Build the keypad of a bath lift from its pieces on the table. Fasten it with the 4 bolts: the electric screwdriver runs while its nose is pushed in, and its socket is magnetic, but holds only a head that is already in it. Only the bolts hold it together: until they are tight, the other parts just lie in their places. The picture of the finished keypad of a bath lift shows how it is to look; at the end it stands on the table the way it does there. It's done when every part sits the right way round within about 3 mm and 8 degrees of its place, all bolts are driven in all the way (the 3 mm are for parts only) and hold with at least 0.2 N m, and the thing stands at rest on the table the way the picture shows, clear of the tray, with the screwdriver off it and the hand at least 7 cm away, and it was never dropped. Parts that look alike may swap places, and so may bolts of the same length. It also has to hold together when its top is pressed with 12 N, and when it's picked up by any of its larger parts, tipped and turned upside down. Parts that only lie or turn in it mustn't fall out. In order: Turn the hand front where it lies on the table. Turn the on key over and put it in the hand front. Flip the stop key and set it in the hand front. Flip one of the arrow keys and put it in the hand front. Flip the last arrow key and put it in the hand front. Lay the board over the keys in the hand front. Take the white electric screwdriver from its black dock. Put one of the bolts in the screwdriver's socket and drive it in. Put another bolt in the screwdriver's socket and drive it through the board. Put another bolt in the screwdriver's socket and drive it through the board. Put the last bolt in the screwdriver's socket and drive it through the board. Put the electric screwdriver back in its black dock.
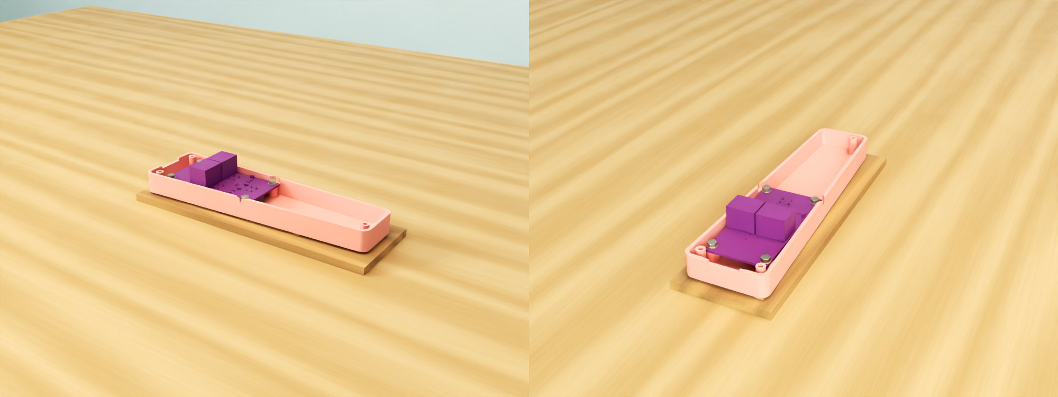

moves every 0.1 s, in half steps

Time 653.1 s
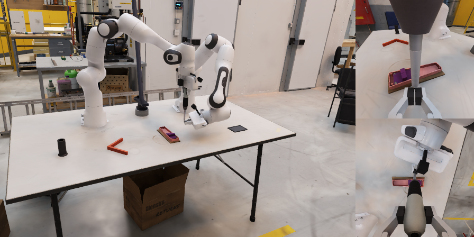C522 R521620642503600502548500412030e407534667 L521667642404524487486500599002e575555715

hold
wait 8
R500502500
R498506499
R498508499
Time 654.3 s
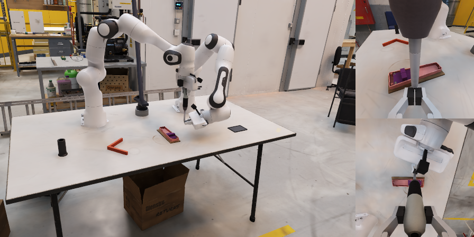C522 R521621642503600502548500412030e407534667 L521667642404524487486500599002e575555715

R500506500
R500508500
R499508502
R499510502
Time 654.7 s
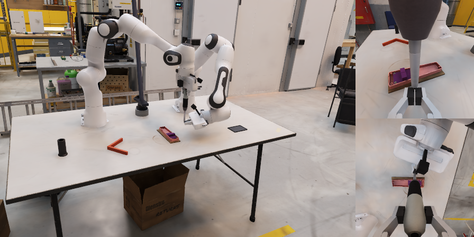C522 R521622642504600502547500412030e408534667 L521667642404524487486500599002e575555715

R499510502
R500510500 L500496500499500502500
hold
R498506499 L500496500500500504500
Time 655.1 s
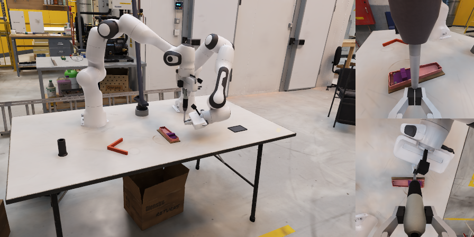C522 R521622642503600501547500412030e408534667 L521667642404524487486500599000e575555715

Re503500506 L500496500499500506500
R500506500 L500498500497500512500
L498500499497500517500
L498500499499500518500
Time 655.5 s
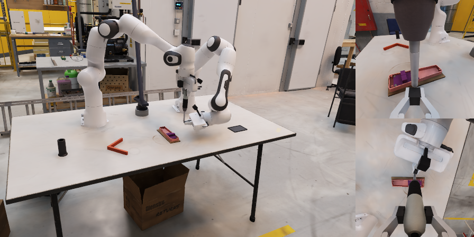C522 R521622642503600501547500412030e408534668 L521667642402515486486500599000e579558714

R500498500500500500500 L500498500500500496500
hold
hold
hold
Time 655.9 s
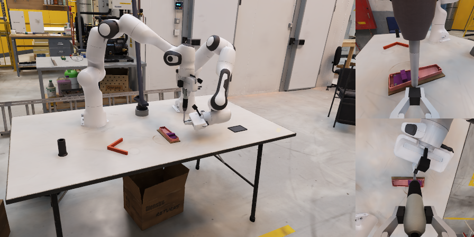C522 R521622642503600501547500412030e408534668 L521667642403518486486501599000e578557714

L500500500
R500500500
hold
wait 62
L500498500500500500518
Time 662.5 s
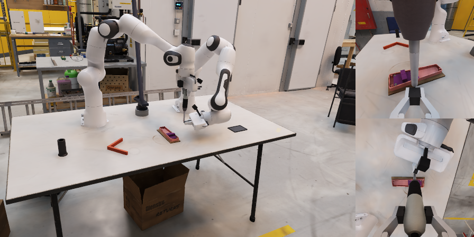C522 R521622642503600501547500412030e408534668 L521667642403518486486501599000e578558714

hold
hold
hold
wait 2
R500490500 L508500502
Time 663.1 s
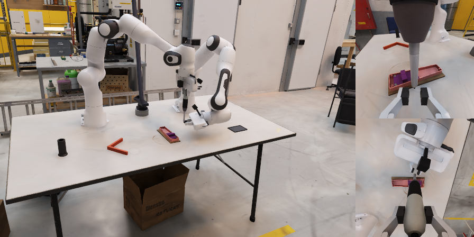C522 R521622642503600501547500412030e408534668 L521667642403518486486501599018e578557715

R500474500 L523500504
R484472500 L536500505
R453484500 L543500506
R428508500 L539500504
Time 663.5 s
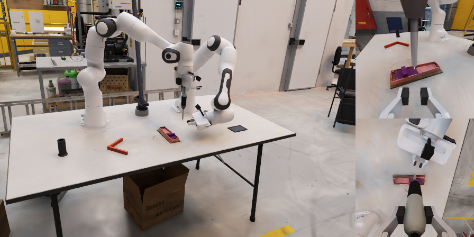C522 R516619642503600501547500412030e403532668 L527667643403518486486501599018e579557716

R418522498 L531500502
R429540498 L518500501
R454552499
R478560501 L502502501
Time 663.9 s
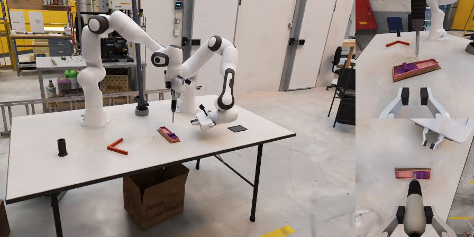C522 R503626642504600501548500412030e395528669 L532667643403518486486500599018e580557717

R493558500
R497548501 L500500500
R497534501
R499520502
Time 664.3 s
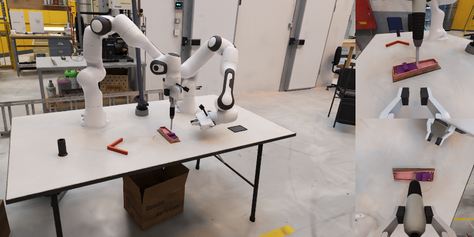C522 R501637642503600501547500412030e399530668 L532667643403518486486501599018e580558717

hold
hold
hold
hold
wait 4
